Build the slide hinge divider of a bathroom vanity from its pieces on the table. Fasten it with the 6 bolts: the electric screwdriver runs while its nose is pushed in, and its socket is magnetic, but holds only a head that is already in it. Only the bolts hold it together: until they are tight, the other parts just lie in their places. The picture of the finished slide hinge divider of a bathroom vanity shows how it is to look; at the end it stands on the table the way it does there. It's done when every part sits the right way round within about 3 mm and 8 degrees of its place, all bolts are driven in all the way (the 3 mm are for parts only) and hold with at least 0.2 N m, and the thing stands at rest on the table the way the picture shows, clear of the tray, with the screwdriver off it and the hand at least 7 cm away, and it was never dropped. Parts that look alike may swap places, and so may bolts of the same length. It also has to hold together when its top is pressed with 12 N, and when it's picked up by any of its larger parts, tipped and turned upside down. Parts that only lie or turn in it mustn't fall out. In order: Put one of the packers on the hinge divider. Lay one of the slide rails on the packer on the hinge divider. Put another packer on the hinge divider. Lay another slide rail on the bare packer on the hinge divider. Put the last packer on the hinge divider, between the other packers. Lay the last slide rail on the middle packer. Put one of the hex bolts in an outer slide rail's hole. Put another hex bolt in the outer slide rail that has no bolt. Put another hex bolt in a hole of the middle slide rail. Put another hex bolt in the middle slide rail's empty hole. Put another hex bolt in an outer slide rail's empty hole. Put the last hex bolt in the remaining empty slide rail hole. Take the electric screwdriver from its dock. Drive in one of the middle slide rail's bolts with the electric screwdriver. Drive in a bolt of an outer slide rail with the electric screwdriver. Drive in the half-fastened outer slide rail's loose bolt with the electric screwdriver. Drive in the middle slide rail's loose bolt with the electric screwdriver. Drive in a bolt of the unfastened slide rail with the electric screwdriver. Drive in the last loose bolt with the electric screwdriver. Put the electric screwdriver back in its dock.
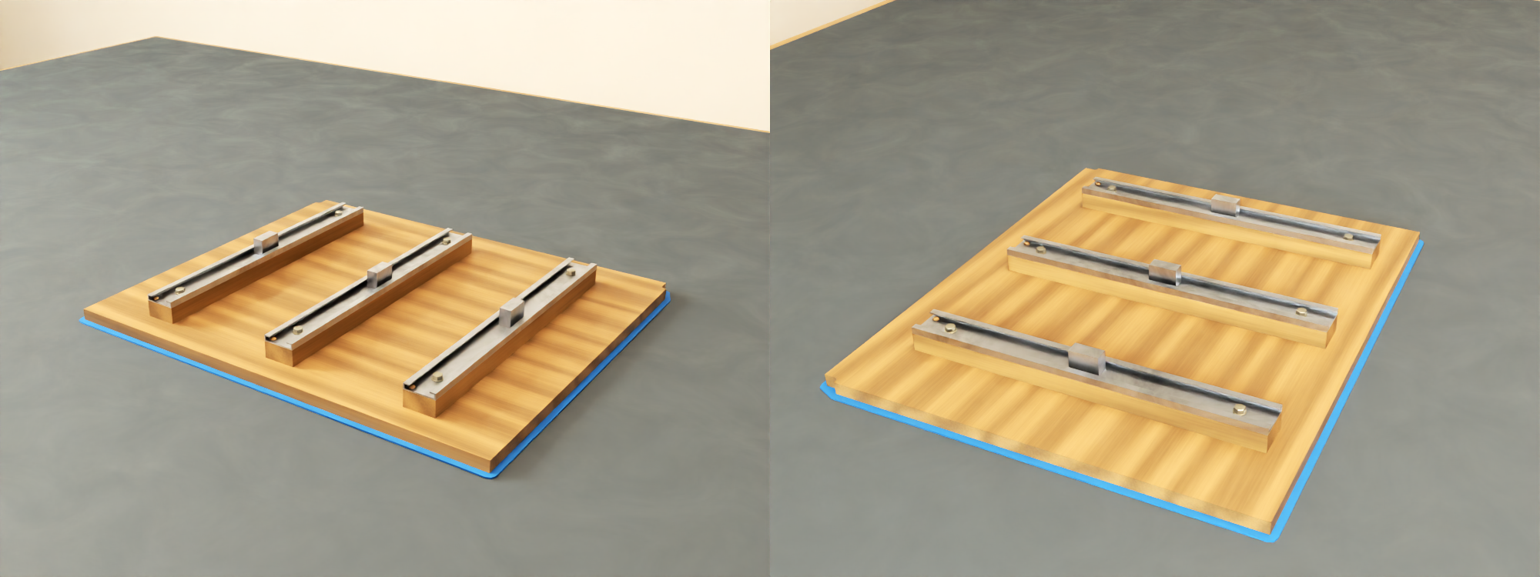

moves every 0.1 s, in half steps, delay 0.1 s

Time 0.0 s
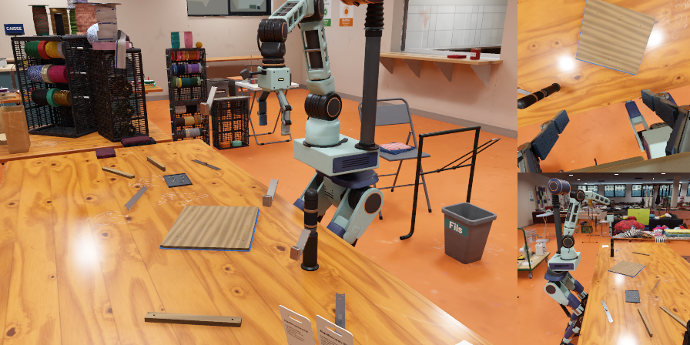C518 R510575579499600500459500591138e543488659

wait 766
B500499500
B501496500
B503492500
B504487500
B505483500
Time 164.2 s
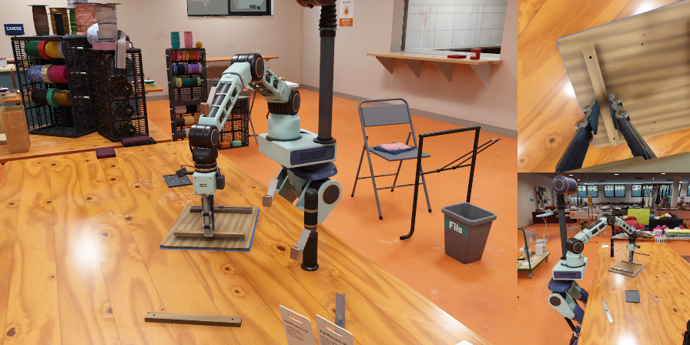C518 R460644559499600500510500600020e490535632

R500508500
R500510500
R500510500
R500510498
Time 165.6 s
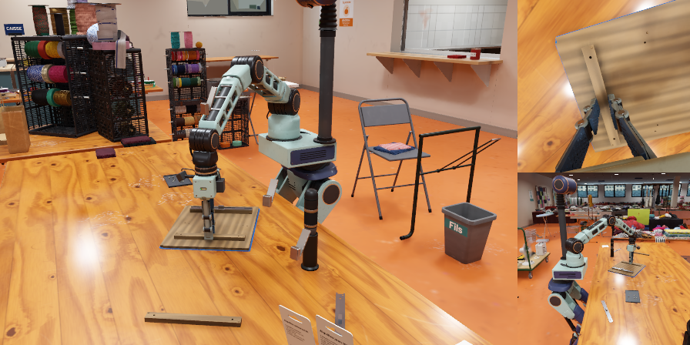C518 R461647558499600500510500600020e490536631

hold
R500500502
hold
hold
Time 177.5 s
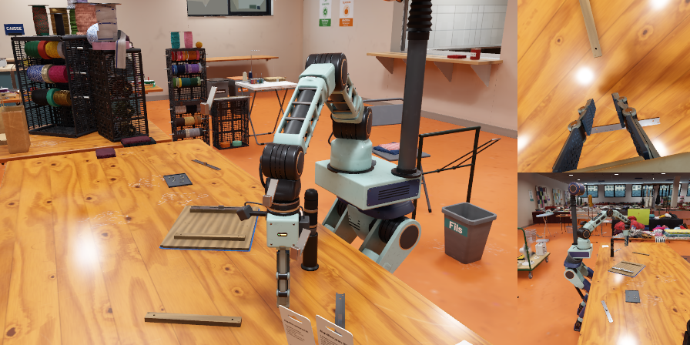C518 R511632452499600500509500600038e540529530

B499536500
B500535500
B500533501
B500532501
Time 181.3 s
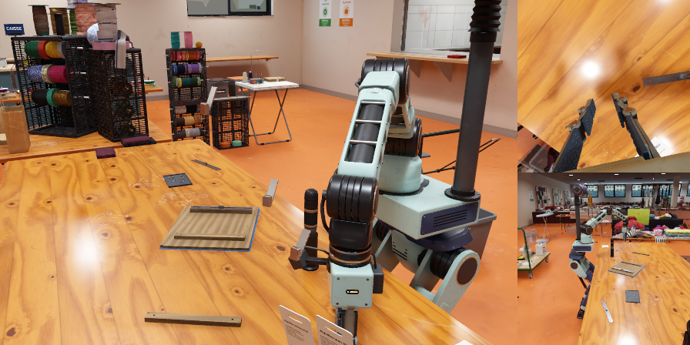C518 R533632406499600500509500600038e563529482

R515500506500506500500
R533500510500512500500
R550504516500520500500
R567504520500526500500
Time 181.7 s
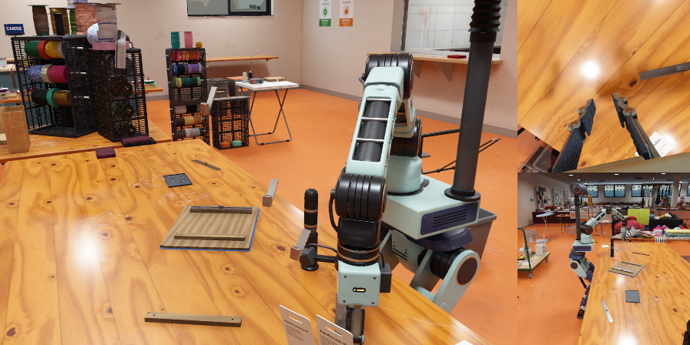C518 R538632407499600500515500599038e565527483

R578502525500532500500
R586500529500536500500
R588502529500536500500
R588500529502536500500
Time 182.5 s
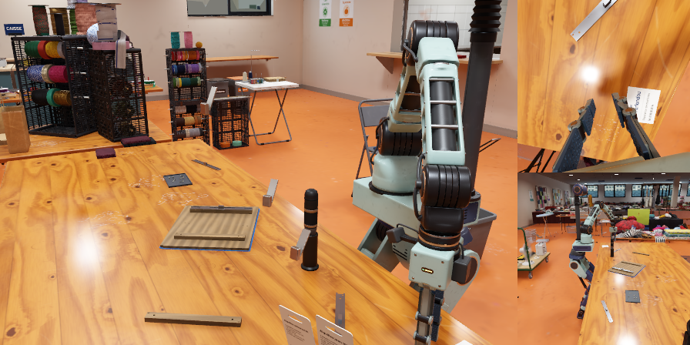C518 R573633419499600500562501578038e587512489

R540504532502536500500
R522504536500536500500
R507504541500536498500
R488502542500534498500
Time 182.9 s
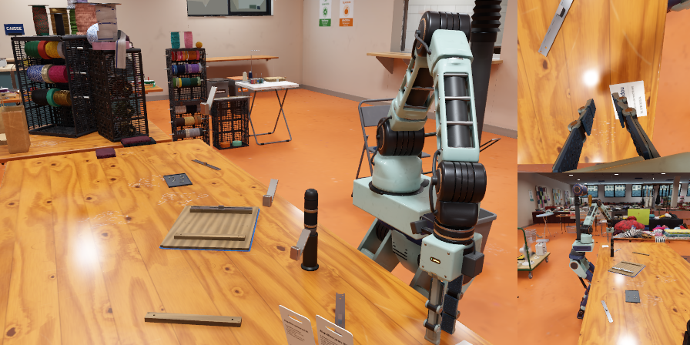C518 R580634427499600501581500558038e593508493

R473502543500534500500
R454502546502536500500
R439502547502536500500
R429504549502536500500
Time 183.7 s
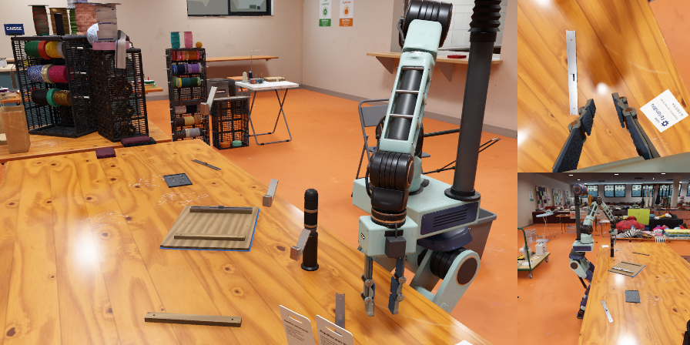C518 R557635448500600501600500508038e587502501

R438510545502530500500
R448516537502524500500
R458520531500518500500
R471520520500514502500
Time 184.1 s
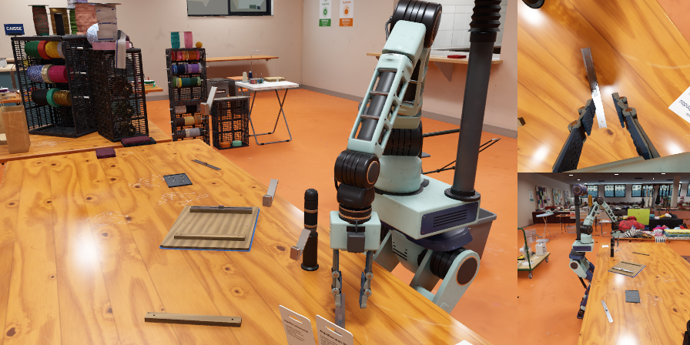C518 R544638457501600502599499487038e582502502

R483520512500508502500
R493516504502504500500
R496512501
R498506500
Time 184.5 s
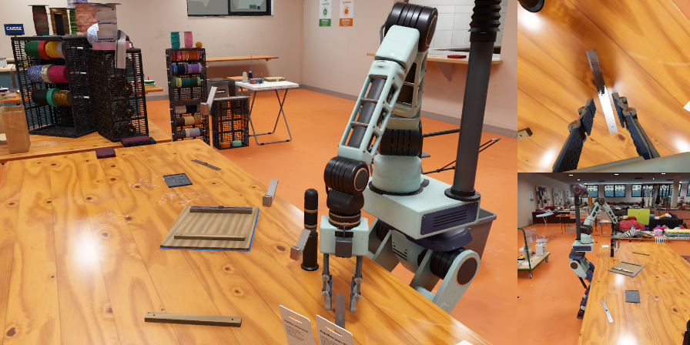C518 R541642460501600502598500482038e579503500

hold
hold
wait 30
R500502500500500500480
R500508500
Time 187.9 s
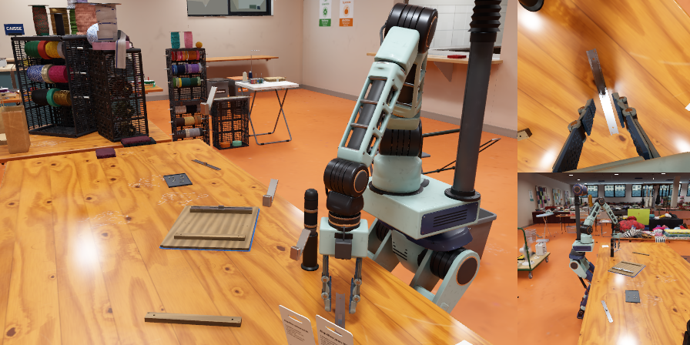C518 R541642460500600502598500482038e579504500

R500514500498500500500
R500520500
R502524500
R502522499500500502500
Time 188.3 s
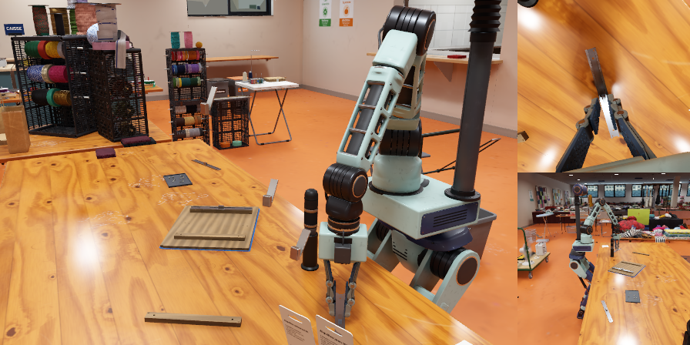C518 R540646460501600501598500482018e578505499

R502516500
R502510500
hold
hold
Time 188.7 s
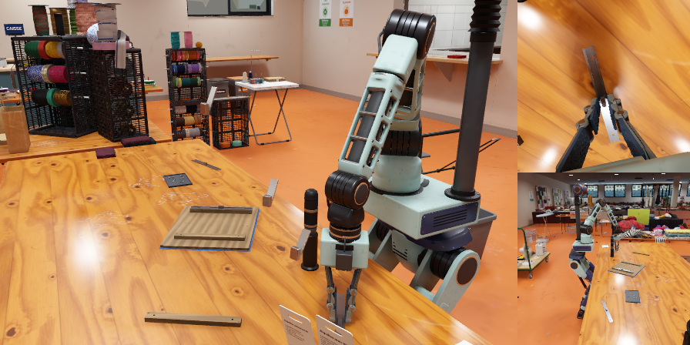C518 R541649460500600501598500482018e577507496

R500500500500500500482
hold
hold
hold
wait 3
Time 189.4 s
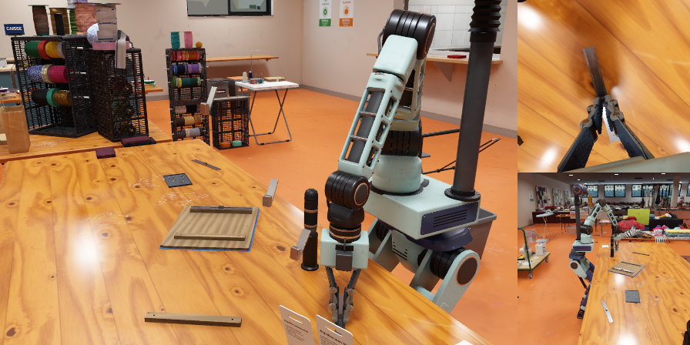C518 R541649460500600501598500482007e577507496

hold
hold
hold
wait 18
R498496500
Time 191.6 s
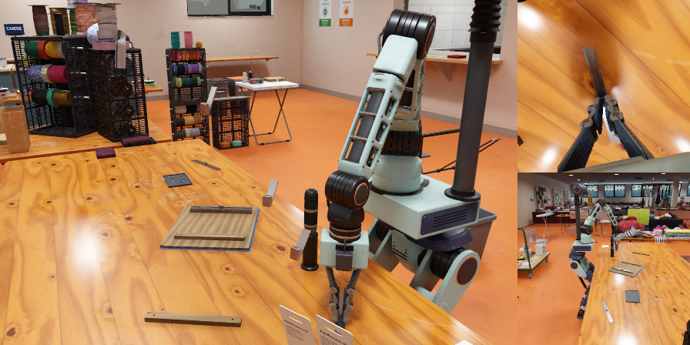C518 R541649460500600501598500482006e577507496

R498490500
R500478500
R500466502
R493458504500498500500
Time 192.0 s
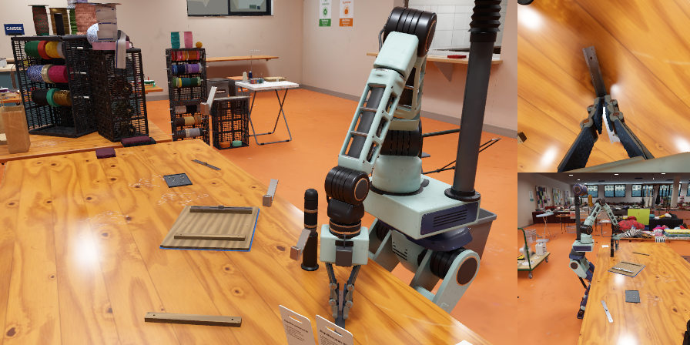C518 R541645460500600501598500482006e578506498

R486454507500494500500
R472458512500490500500
R457468523500484498500
R441478533500478498500
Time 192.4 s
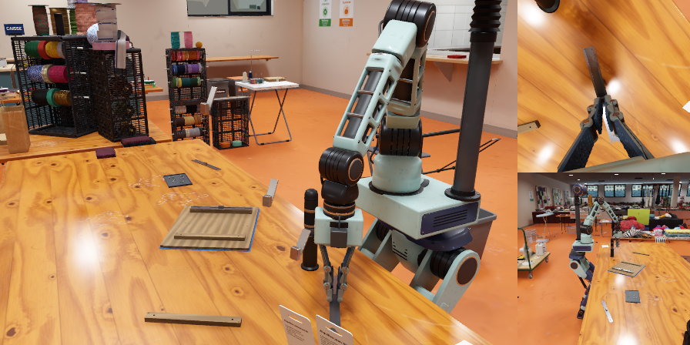C518 R536636462500600501599500488006e579501504

R427486540500472500500
R417492544500468502500
R408496548500466502500
R406498547500464500500
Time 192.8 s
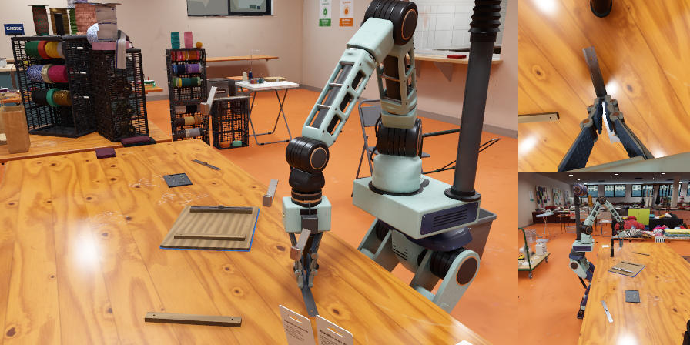C518 R520634471500600501600500510006e571500508

R406496549500464500500
R410498550500464502500
R408498556500464502500
R412500559500464502500e443514533
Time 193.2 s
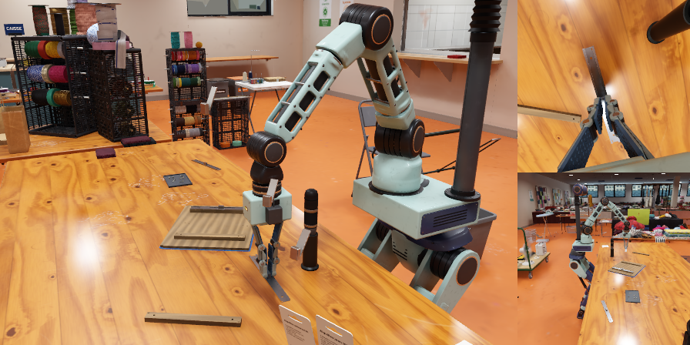C518 R500633482500600500593500537006e558503513

R419498563500464502500
R428498567500462502500
R436498569500462500500
R445498575502464500500
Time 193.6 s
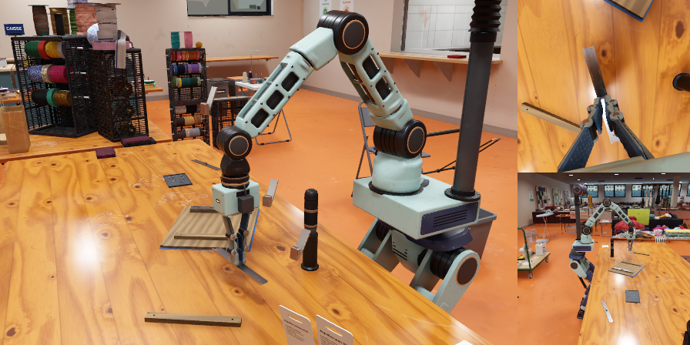C518 R483633496499600500579501561006e547506520

R453500583501464502500
R459502591500464502500
R463502594500464500500
R466500599500464500500
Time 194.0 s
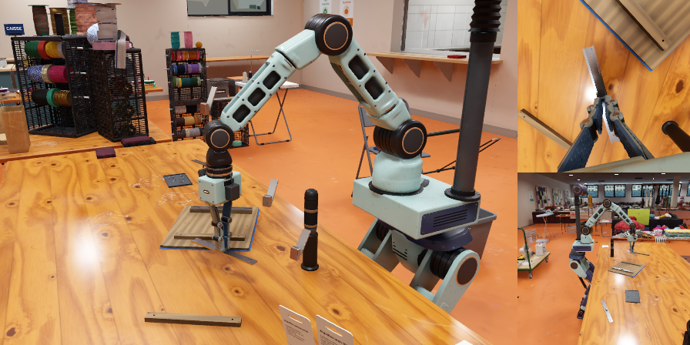C518 R473633515499600500560501580006e540507530

R469498602500464500500
R471498604500464500500
R471498604500462500500
R473500596502466500500
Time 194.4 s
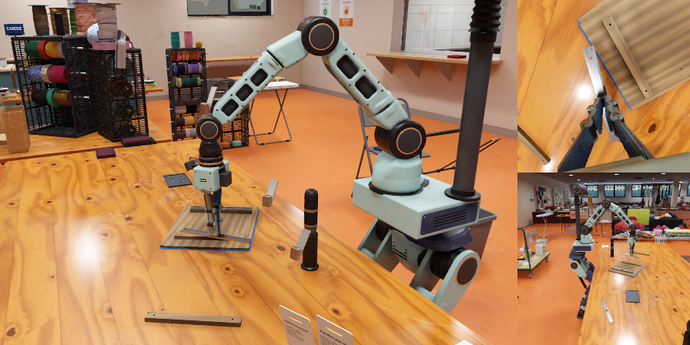C518 R466633537499600499536501593006e535508542

R477504585502470500500
R482510568502476500500
R485514554500482500500
R492520535500486500500
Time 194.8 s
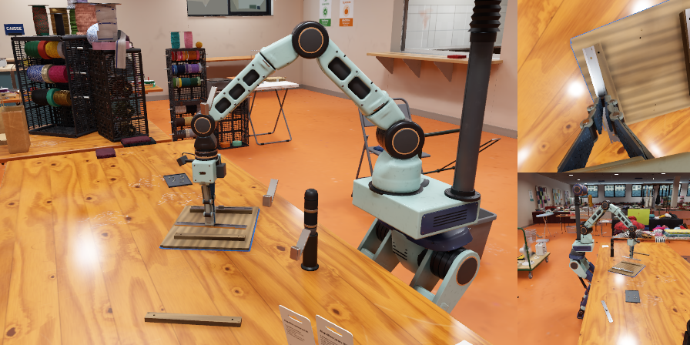C518 R462634554499600500515500599006e532511552

R495524519
R496526509
R497524503500498500500
R498518501
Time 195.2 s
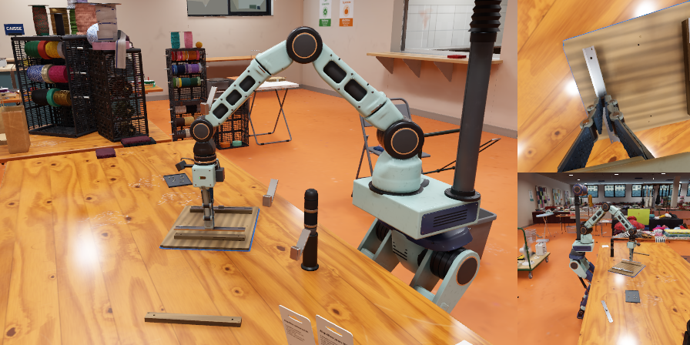C518 R461640558500600500510500599006e529514555

R498512500
hold
hold
hold
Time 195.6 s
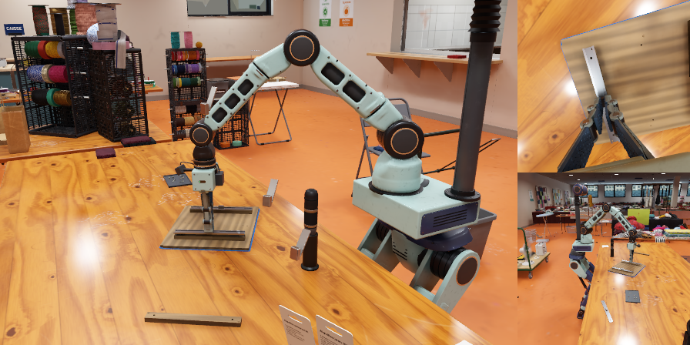C518 R460642558500600499510501600006e527515556

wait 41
R500500500
R500504500
R502506500501500502500
R500508500
R500508500
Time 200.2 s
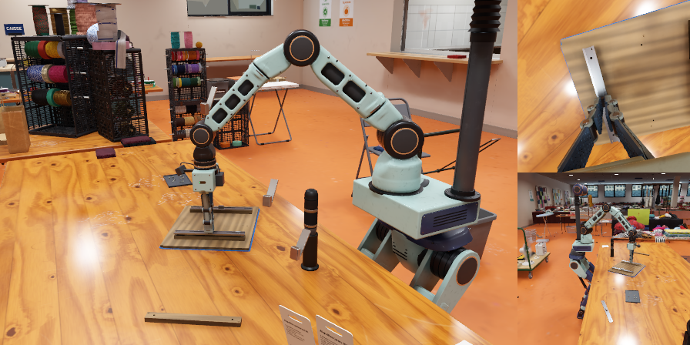C518 R460643558499600500510500600006e527515555

R500508502
R500506502
hold
R500506500
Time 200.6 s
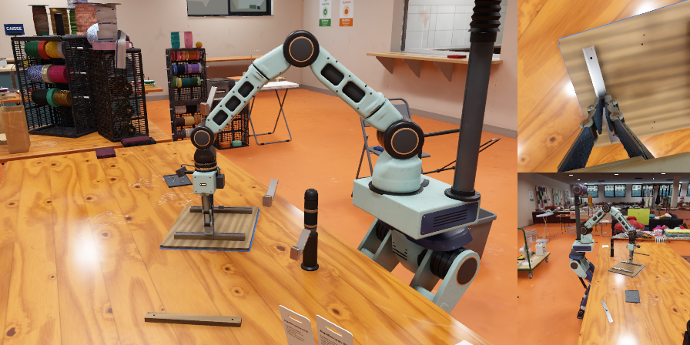C518 R460644558499600500510500600006e526516555

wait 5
R500504500
R500502500
R500500500500500500523
R500498500
hold
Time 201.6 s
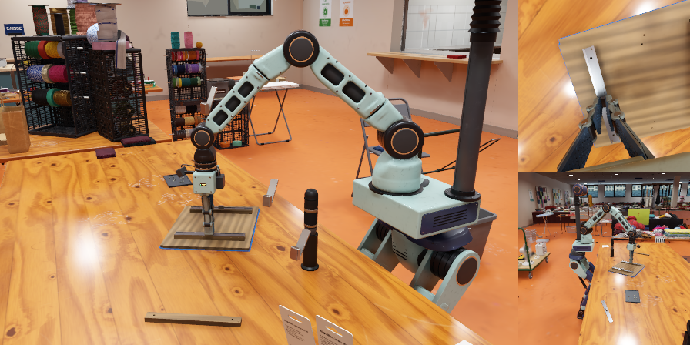C518 R460644558499600500510500600016e527516555

hold
hold
hold
hold
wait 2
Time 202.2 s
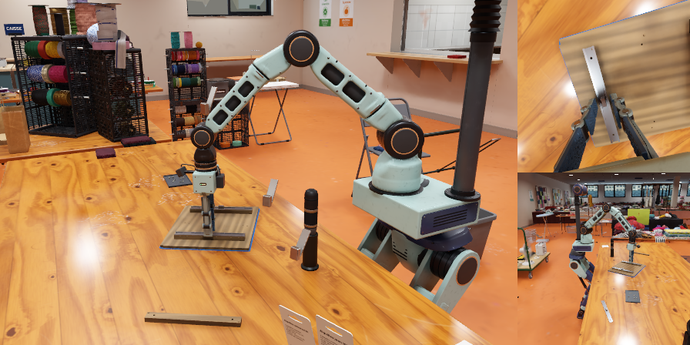C518 R460644558499600500510500600030e527516555

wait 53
R500498500500500500508
R500492500
R502484500
R500474498
R499466494
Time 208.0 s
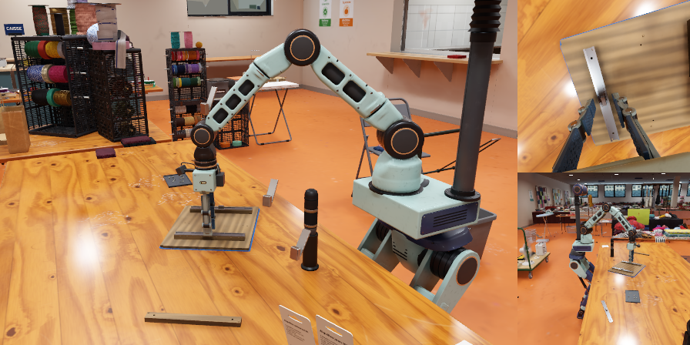C518 R461642558499600500510500600038e527515555

R499464479
R498466465
R501474447
R502482433
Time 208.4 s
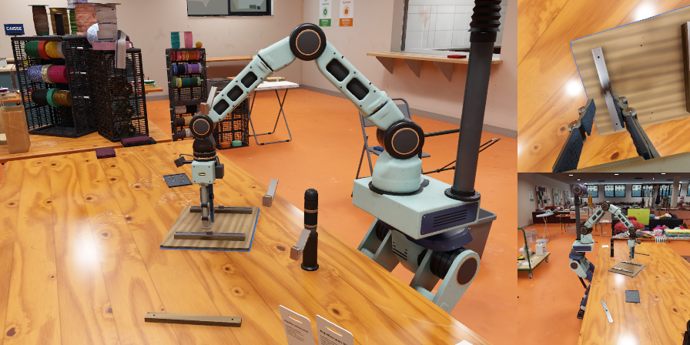C518 R460634554499600500510500600038e531512553

R501492418500502500500
R500500405
R500504397
R500506397
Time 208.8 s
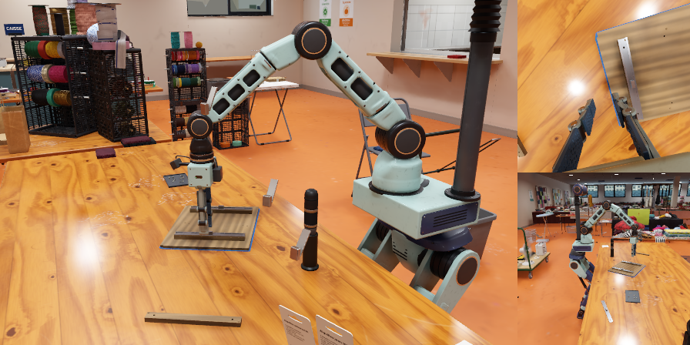C518 R460632537499600500511500599038e532511545

R500506397
R503506396
R502506391
R500506391
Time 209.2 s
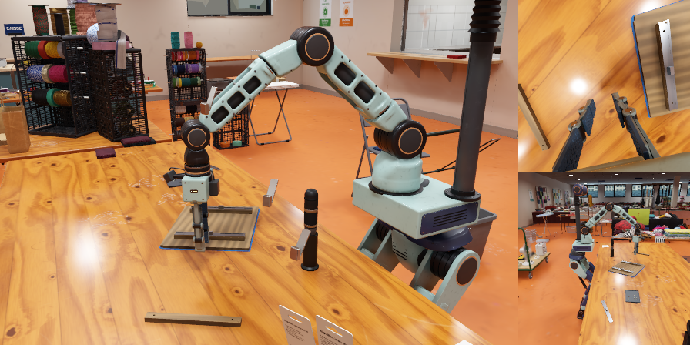C518 R461633514499600501511500599038e531514534

R497508392
R497506392500502502500
R499506393
R500506397
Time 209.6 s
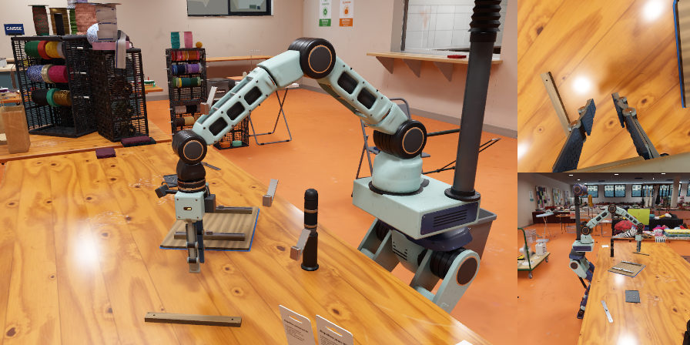C518 R460635490499600501511499599038e530521522

R502510406
R502512414
R502518431
R502522449
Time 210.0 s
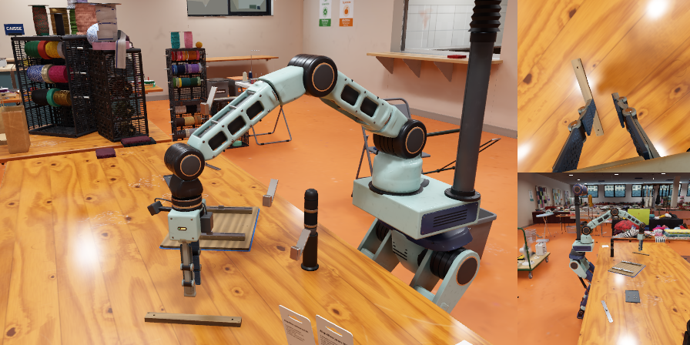C518 R460637469498600501512499599038e529530511

R502524467
R500520482
R499514494
R500508500
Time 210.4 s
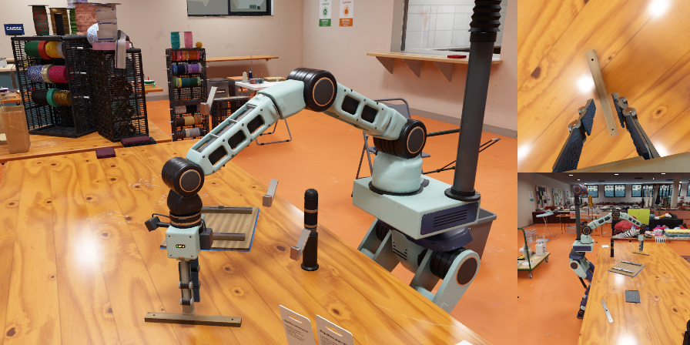C518 R461641461498600501511499599038e528536506

R500504500
hold
hold
hold
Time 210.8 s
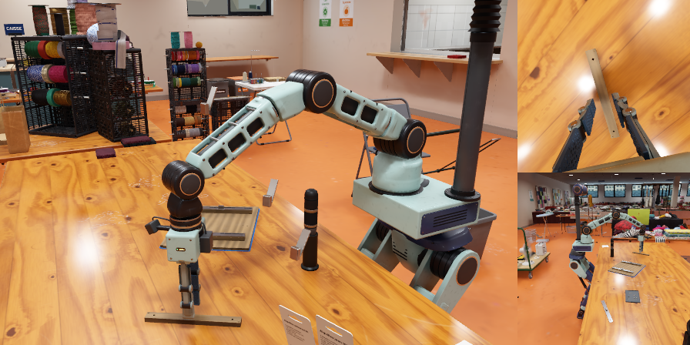C518 R461643461498600500511500599038e528537506

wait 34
R500502500
R502506500
R502514500
R502520500500500498500
R501524502
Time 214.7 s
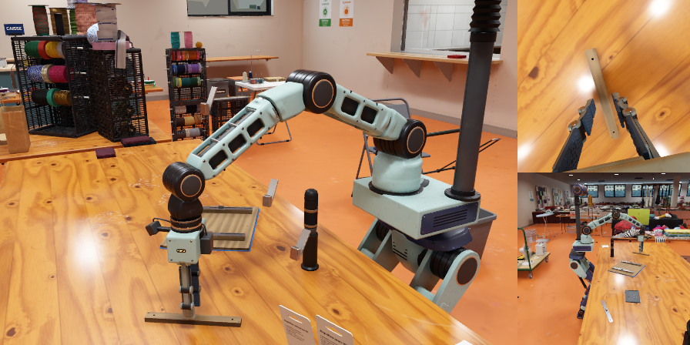C518 R461644461498600500511500599038e527537506

R501522502
R501516502
R500510500
R500506500
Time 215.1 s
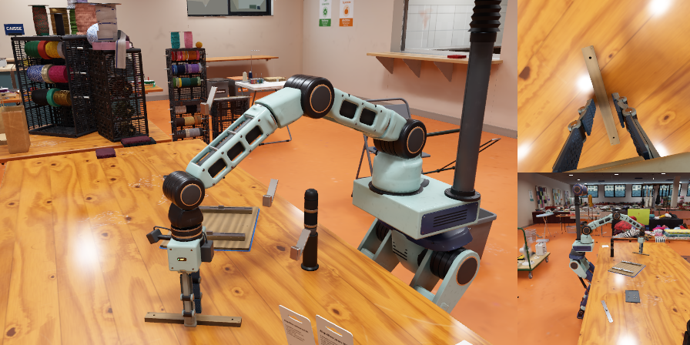C518 R461648462499600501511499599038e526540506

hold
hold
R500498500500500500462
hold
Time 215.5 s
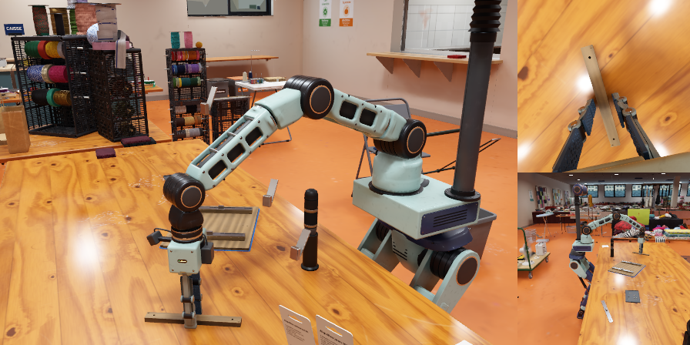C518 R461649462499600501511500599038e526540506

R500500500
hold
hold
hold
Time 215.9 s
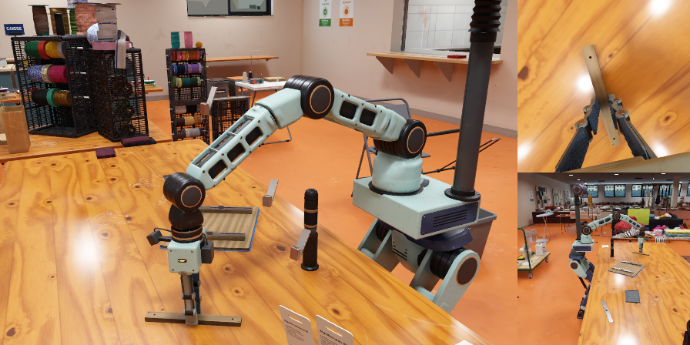C518 R461649462499600501511499599020e526540506

hold
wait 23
R500500500
R500494500
R500488500
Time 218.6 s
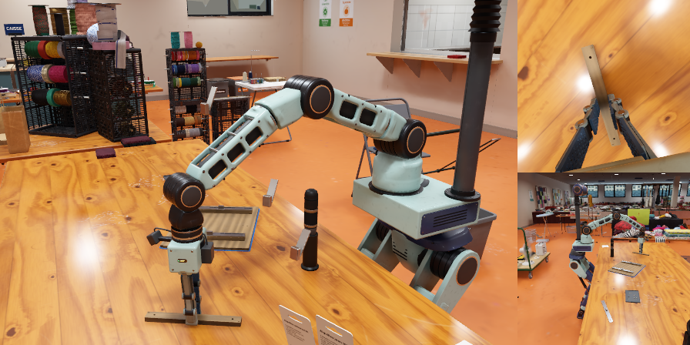C518 R461649462499600501511499599020e526540506

R500476500
R500466500
R500456500
R500454502
